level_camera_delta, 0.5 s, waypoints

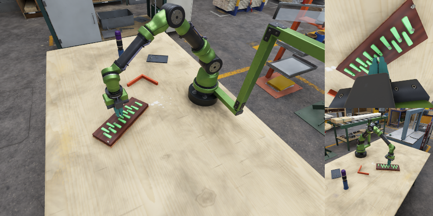R -196 606 554, -4 100 6, -88 0 -48, 6. Camera 1430, 1 72 70, 100 -1 0

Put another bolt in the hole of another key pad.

R499505494498499499494
